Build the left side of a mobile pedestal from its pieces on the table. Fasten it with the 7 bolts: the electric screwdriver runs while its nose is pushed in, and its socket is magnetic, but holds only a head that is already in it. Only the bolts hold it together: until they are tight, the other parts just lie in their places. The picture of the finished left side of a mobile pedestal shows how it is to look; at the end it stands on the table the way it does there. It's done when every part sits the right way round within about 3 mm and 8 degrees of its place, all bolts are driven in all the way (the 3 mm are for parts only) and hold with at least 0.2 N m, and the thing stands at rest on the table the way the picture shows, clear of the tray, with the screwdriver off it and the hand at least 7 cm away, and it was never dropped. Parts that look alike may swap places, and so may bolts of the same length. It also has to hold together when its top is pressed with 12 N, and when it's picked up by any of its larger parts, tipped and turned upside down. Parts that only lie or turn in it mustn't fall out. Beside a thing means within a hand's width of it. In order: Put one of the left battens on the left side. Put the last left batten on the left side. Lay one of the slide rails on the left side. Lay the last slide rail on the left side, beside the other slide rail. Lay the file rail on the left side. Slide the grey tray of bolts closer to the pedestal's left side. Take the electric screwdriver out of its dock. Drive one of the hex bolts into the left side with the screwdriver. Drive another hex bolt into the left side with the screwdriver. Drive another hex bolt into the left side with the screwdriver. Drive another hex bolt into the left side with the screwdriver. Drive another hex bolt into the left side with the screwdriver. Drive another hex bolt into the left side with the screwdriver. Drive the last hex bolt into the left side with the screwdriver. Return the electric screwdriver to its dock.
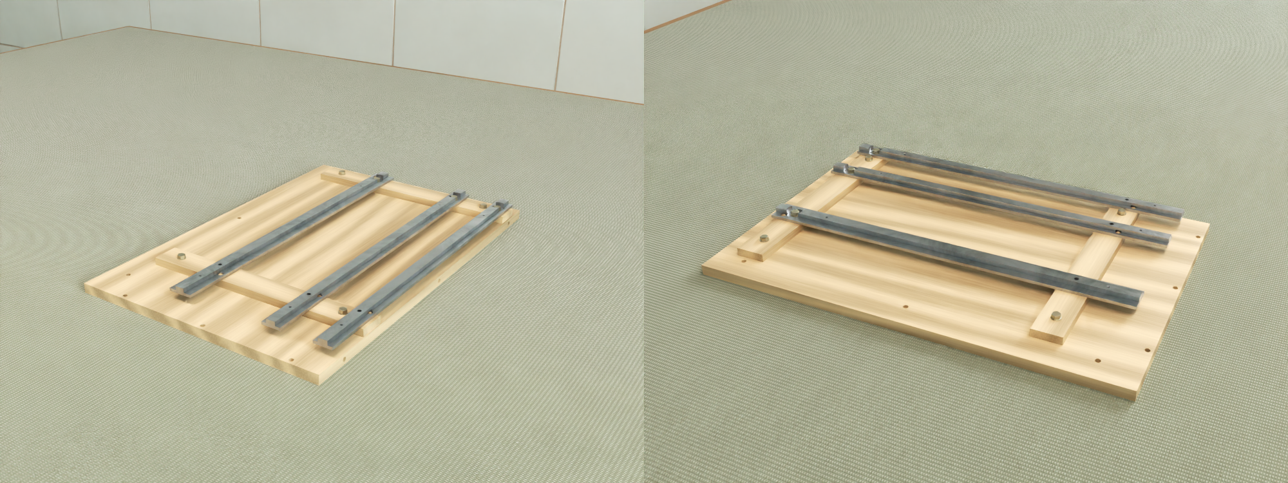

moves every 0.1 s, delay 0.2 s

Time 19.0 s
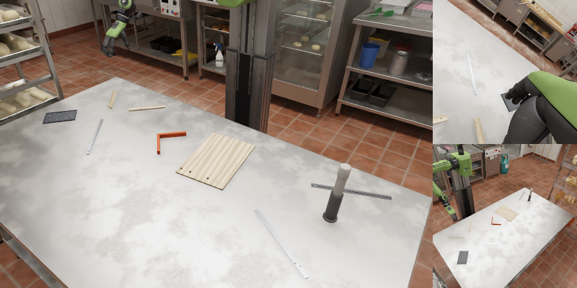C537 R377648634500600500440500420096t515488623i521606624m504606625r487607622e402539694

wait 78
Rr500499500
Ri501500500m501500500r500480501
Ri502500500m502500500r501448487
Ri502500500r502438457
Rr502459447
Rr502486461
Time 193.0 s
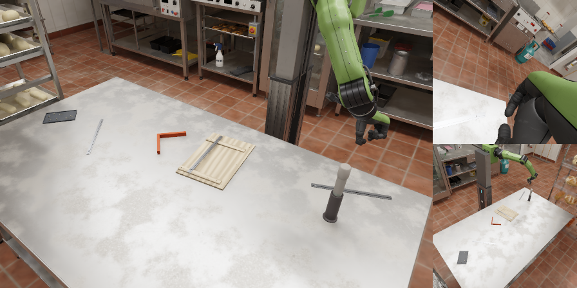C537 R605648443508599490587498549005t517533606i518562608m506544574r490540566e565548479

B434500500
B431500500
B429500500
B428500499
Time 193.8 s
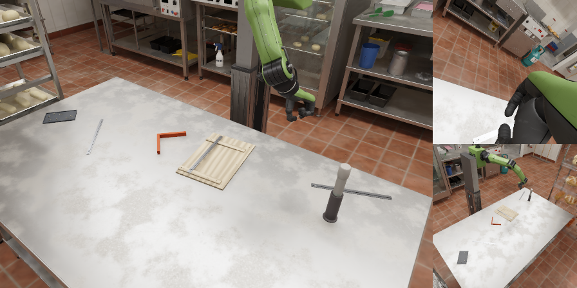C537 R558648477508599490588498548005t517533606i518562608m506544574r490540566e518548513

B441500500
B447500499
B455500499
B463500500
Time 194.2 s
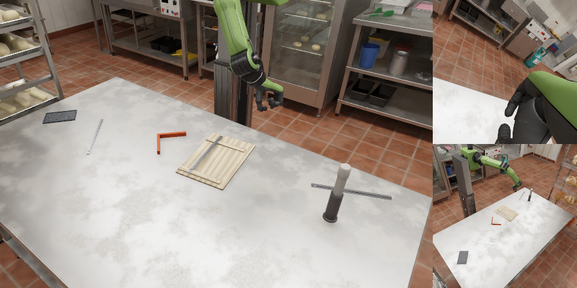C537 R537648492508599489588498548005t517533606i518562608m506544574r490540566e498548528

B471500500
B480500500
R502500499 B490500500
R501500499 B497500498
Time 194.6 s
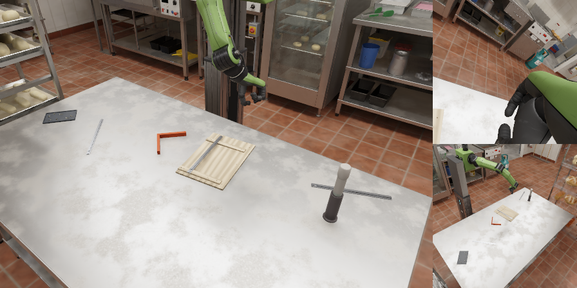C537 R527648500508599489588498548005t517533606i518562608m506544574r490540566e487548535

R498501498 B500500491
R491503498500501500500 B501500481
R482503498501503499500 B501500471
R476503499501504499500 B500500462
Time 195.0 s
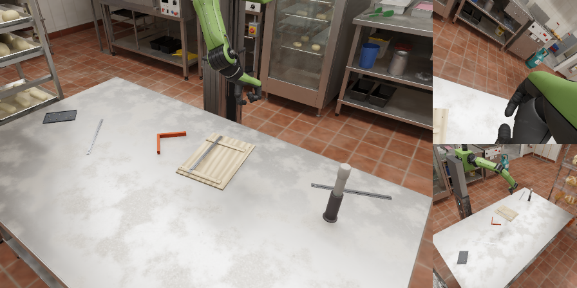C537 R521648499507599489589498545005t517533606i518562608m506544574r490540566e483548537

R475504499501504499500 B499500453
R476504500501504499500 B500500445
R478503502501504500500 B500500438
R481503503501503500500 B500500432
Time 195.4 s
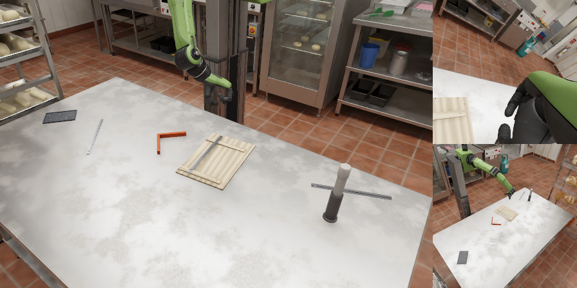C537 R491650503507599490596496528005t517533606i518562608m506544574r490540566e463552548

R483503504501503500500 B500500427
R484502504 B500500422
R487501505500502500500 B500500419
R489501504500502500500 B500500416
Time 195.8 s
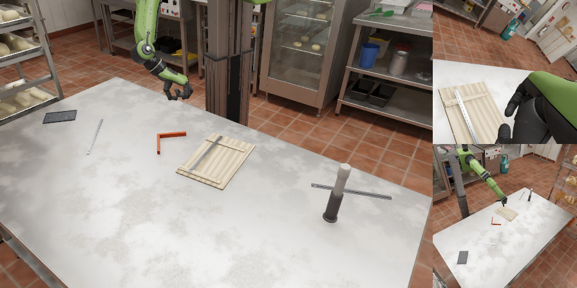C537 R452651517505599489600495503005t517533606i518562608m506544574r490540566e439554567

R493501504 B500500415
R496500503500501500500 B500500415
B500500417
R501499500500500500500 B500500419
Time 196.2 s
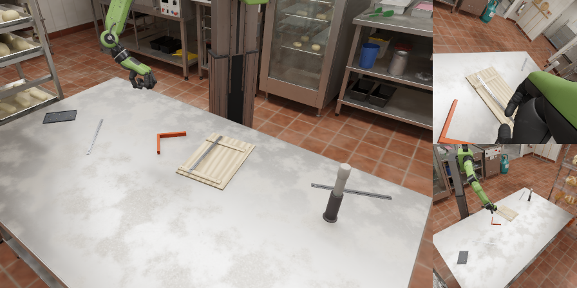C537 R417652543502599489597495477005t517533606i518562608m506544574r490540566e419555594

R504499498 B500500422
R506499495500499501500 B500500426
R507499492500498501500 B500500432
R509498490500498501500 B500500438
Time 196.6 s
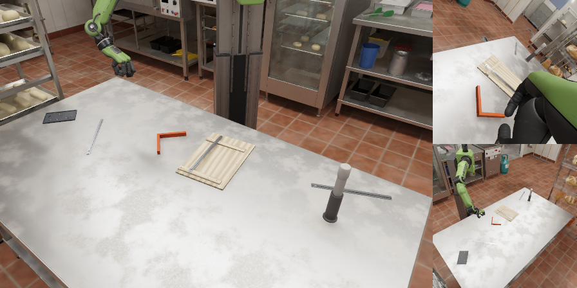C537 R394651571500599488589495456005t517533606i518562608m506544574r490540566e407555620

R511498488500498500500 B500500446
R511497486500497501500 B500500454
R512497484500497501500 B500500463
R513497482500497501500 B500500471
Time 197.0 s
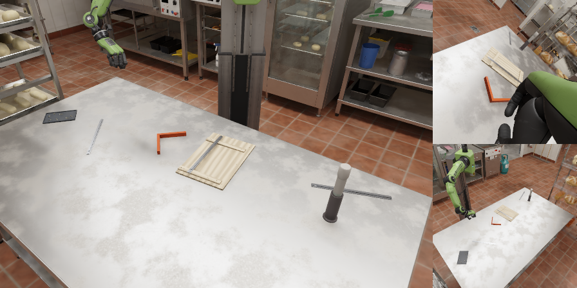C537 R385651590497599489583496444005t517533606i518562608m506544574r490540566e403553638

R514496481499496501500 B500500481
R514496481499496501500 B500500491
R514495481500496501500
R512496483500497501500
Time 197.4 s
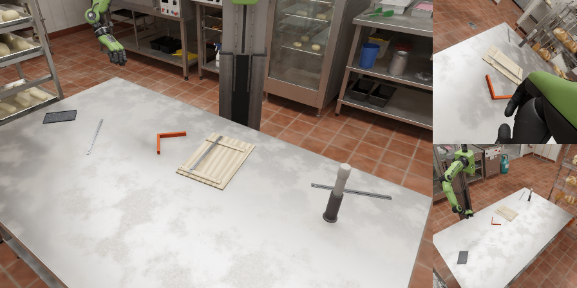C537 R386649591495599488583497444005t517533606i518562608m506544574r490540566e402550642

R509497488500498501500
R505498495
R501499499500499500500
hold
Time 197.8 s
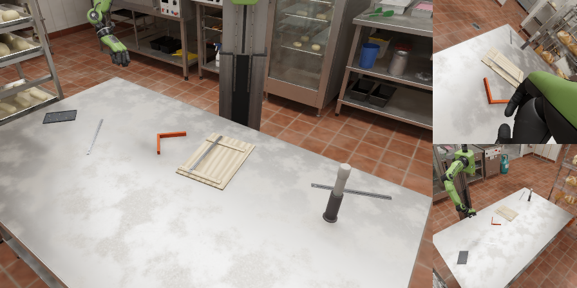C537 R390648586495599488584498446005t517533606i518562608m506544574r490540566e402548638

R500500500
hold
hold
hold
hold
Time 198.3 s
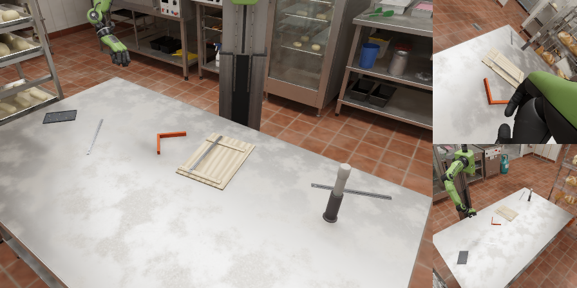C537 R390648586495599488585498447005t517533606i518562608m506544574r490540566e402548638

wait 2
R500500499500501500500t500496500i499503500
R500501499499503500500
R499501498499504500500
R499501498498504500500i500501500
R499502498498505500500
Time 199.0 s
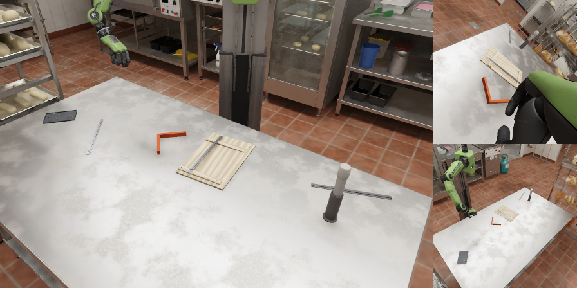C537 R390648585494599487583498444010t517529606i518565608m506544574r490540566e402548639

R499502497498507500500
R497502496498508500500
R496503496497510500500
R495504495496513500500
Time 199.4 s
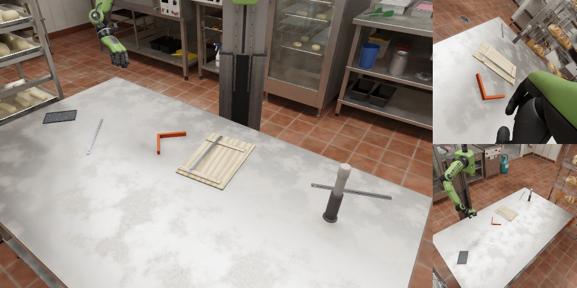C537 R389649584493599485577496437010t517529606i518565608m506544574r490540566e402550642

R494505493495516500500
R493506492494517501500
R493507492494518501500
R493507492494518500500
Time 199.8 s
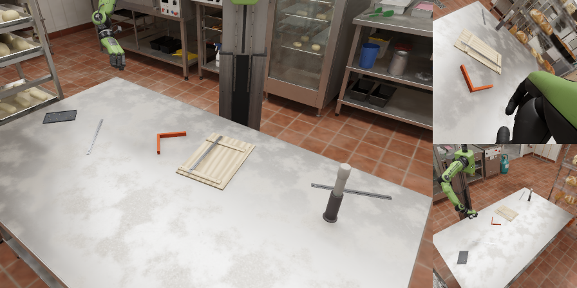C537 R386651581489597481562492422010t517529606i518565608m506544574r490540566e402554649

R493506492494519500500
R493506492494519500500
R493506492494518499500
R493506491494518499500
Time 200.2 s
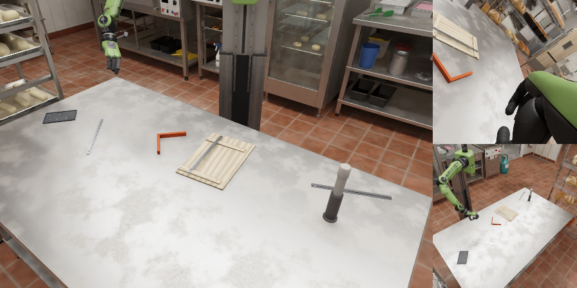C537 R383654578483596477539485409010t517529606i518565608m506544574r490540566e403561657

R492505491494519500500
R493505491495519500500
R493505492495518499500
R494505491494518499500
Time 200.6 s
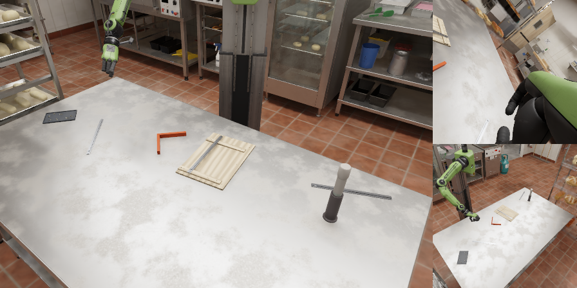C537 R379656574477594475513477403010t517529606i518565608m506544574r490540566e405570662

R493504491494519499500
R492504491495519499500
R492504491495519498500
R493504491495518498500
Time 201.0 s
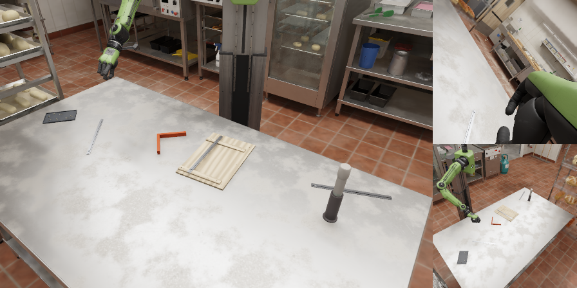C537 R376658571472593474486470406010t517529606i518565608m506544574r490540566e409580665

R493503490496518498500
R492502489496519498500
R492502488496519497500
R492501488497519497500
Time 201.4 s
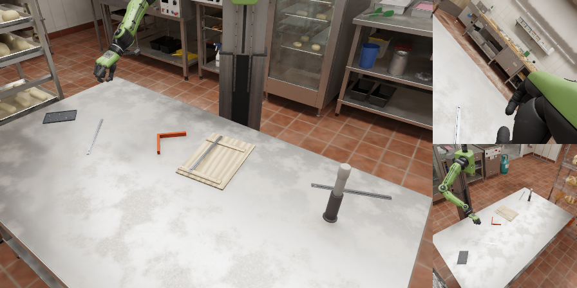C537 R373659567469592477460465415010t517529606i518565608m506544574r490540566e414591664

R491500487498519497500
R490499486498519496500
R490498485498518496500
R489496485499518495500
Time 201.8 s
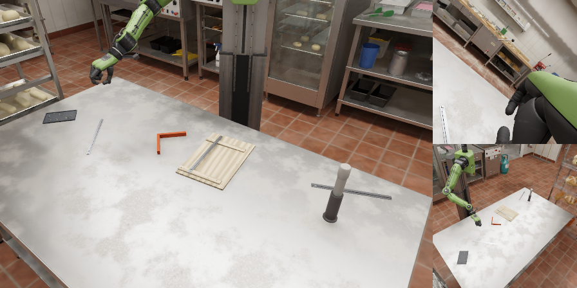C537 R369660562468593482437465431010t517529606i518565608m506544574r490540566e419602657

R489495485500518495500
R489494486500518494500
R490492487500518493500
R490490488501518492500
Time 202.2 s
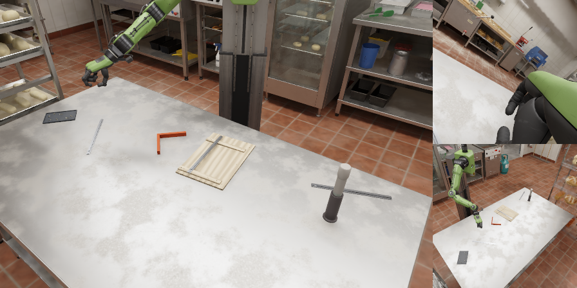C537 R365658556472595489419470450010t517529606i518565608m506544574r490540566e424608643

R489488489502518492500
R489487490502517492500
R489487492501516491500
R491488494501515491500
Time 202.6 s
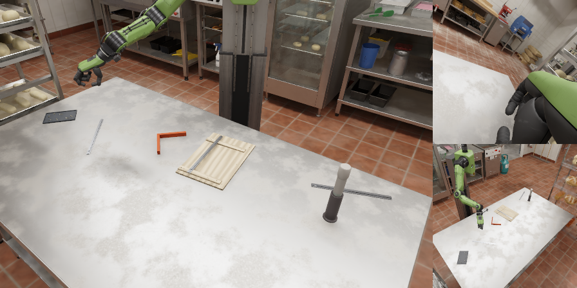C537 R361654551482598497406482472010t517529606i518565608m506544574r490540566e426607627

R492488497502513492500
R493489499501510493500
R495491500501508495500
R497494500501505496500
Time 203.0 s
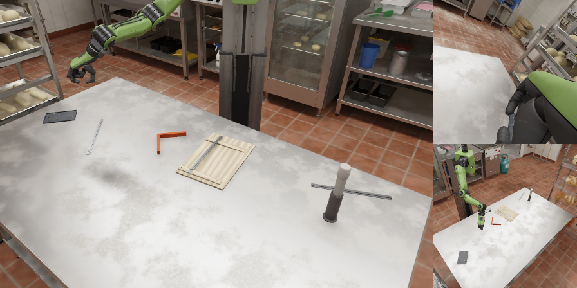C537 R358650549494600501401494491010t517529606i518565608m506544574r490540566e426601615

hold
hold
hold
hold
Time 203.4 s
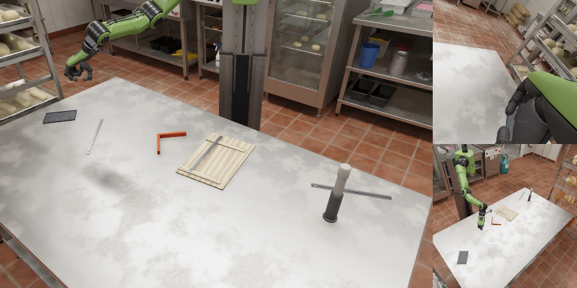C537 R358648549497600502400498495010t517529606i518565608m506544574r490540566e426599612

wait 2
R500500500
R500504500
R500511500e500512500
R501519500e500522501
R500526500e499529501
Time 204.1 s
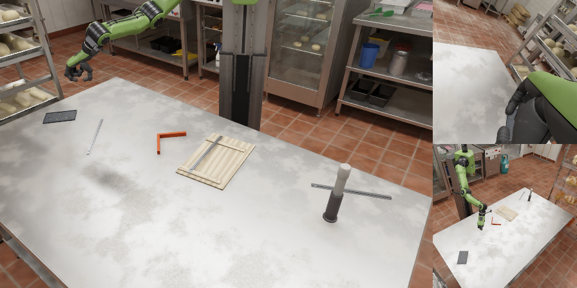C537 R358650549497600502400497495010t517529606i518565608m506544574r490540566e426600612

R499529499e499531500
R500532499e499535500
R501533499500501500500e499538500
R500532500e498540500
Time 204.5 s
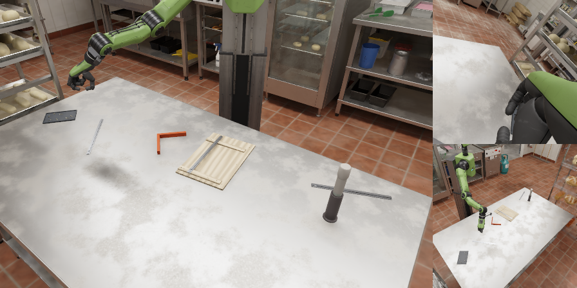C537 R358663549497600501400497495010t517529606i518565608m506544574r490540566e426611612

R500529499e497540500
R499524499e497538499
R499517498e497532499
R499508499e496524499
